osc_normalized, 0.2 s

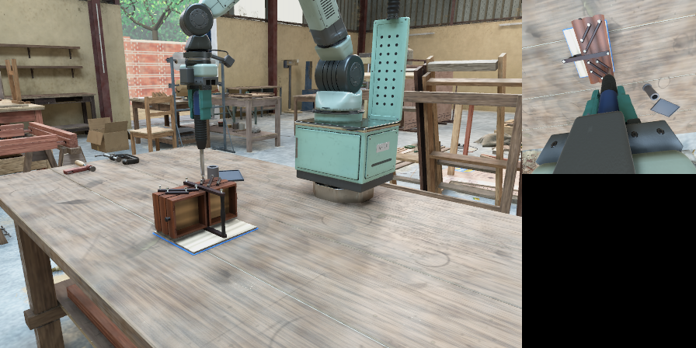R 450 -142 287, 0 0 -100, 2 -100 0, 31. Camera 1030 668 389, -68 -69 -26, -71 70 -1

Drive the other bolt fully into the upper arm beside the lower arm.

[0.003, 0.002, 0.003, 0.000, 0.000, 0.000, 0.99]
